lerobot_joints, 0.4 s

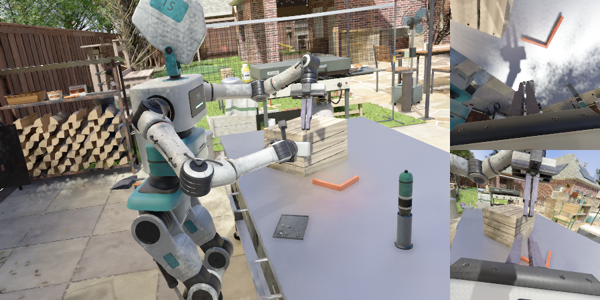R joints 54 44 -67 99 -53 28 -65, 520 16 960, 25 94 -22, 97 -26 0, 16. L joints 81 25 -56 71 -82 98 126, 534 72 1016, -10 -49 -86, 98 -20 -1, 6. Torso joints 333. Base. Camera 547 -1351 1380, -22 93 -29, 97 20 -11
{"right_j1.pos": 54.0, "right_j2.pos": 43.8, "right_j3.pos": -67.3, "right_j4.pos": 98.6, "right_j5.pos": -53.0, "right_j6.pos": 28.0, "right_j7.pos": -65.2, "right_grip.pos": 12, "left_j1.pos": 80.6, "left_j2.pos": 25.3, "left_j3.pos": -56.4, "left_j4.pos": 71.2, "left_j5.pos": -82.1, "left_j6.pos": 98.5, "left_j7.pos": 125.9, "left_grip.pos": 5, "t1.pos": 332.6, "forward.pos": 0.0, "left.pos": 0.0, "turn_left.pos": 0.0}

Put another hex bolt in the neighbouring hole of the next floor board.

{"right_j1.pos": 73.5, "right_j2.pos": 52.7, "right_j3.pos": -83.1, "right_j4.pos": 101.4, "right_j5.pos": -67.4, "right_j6.pos": 40.3, "right_j7.pos": -44.2, "right_grip.pos": 7, "left_j1.pos": 81.8, "left_j2.pos": 35.0, "left_j3.pos": -56.7, "left_j4.pos": 73.1, "left_j5.pos": -85.8, "left_j6.pos": 97.9, "left_j7.pos": 137.8, "left_grip.pos": 0, "t1.pos": 334.6, "forward.pos": 0.0, "left.pos": 0.0, "turn_left.pos": 0.0}
